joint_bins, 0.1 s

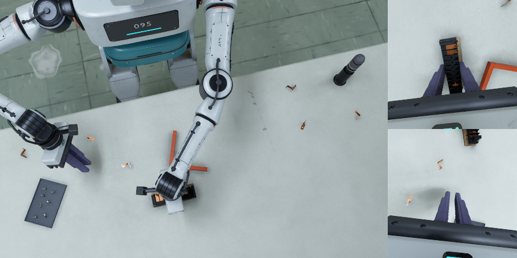R joints 67 78 -69 125 81 -67 153, 436 -276 105, 33 25 -91, 92 -31 25, 14. L joints 81 -11 -86 30 81 -85 -49, 584 -20 30, 0 0 -100, -100 0 0, 38. Torso joints 299. Base. Camera 727 7 1278, -27 7 -96, 22 97 1

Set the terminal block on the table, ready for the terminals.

128 128 128 128 128 128 128 27 128 128 128 128 128 128 128 128 128 128 128 128
